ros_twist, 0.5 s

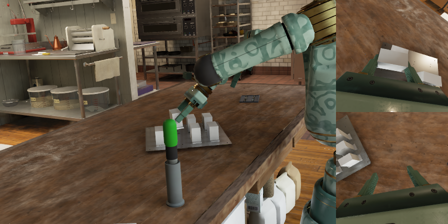R 528 -277 155, 41 14 -90, 33 -94 0, 81. L 574 152 110, 56 49 -67, 65 -76 -1, 66. Base. Camera -128 1308 476, 52 -82 -25, -85 -52 -7

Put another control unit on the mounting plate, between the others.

right_twist: {linear: {x: 0.000, y: 0.000, z: 0.000}, angular: {x: 0.00, y: 0.00, z: 0.00}}
right_gripper: {position: 0.081}
left_twist: {linear: {x: 0.010, y: -0.037, z: -0.104}, angular: {x: 0.06, y: -0.08, z: -0.17}}
left_gripper: {position: 0.056}
cmd_vel: {linear: {x: 0.000, y: 0.000}, angular: {z: 0.000}}
